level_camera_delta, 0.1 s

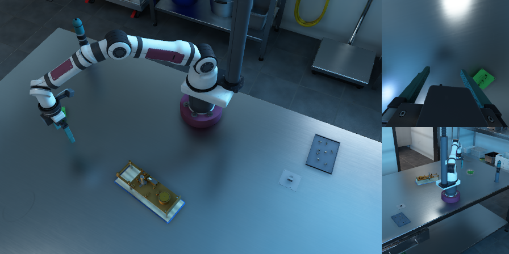R -464 1060 721, 1 100 0, -72 0 69, 80. Camera 1128, 0 82 58, 100 0 0

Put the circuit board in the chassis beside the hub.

R466510552500524501500
